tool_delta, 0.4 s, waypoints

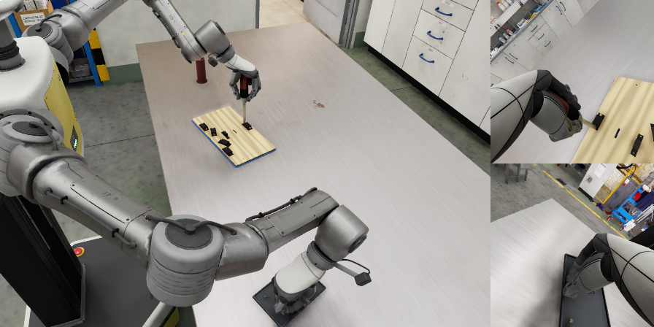R 106 788 380, 2 100 -3, -93 1 -37, 0, tips 19 44 122, 20 56 123, 7 48 70, -11 46 62. L -3 665 1076, -3 100 0, -100 -3 -5, 18, tips 15 -31 133, 26 -63 135, 8 -67 134, -11 -46 60. Base. Camera 794, 0 67 74, 100 0 0

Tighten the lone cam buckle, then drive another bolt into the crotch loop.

R500500502500500500500t500504498i500496498m500500500r500500500 L500500505500500500485t494472490i498510496m499513495r500501501
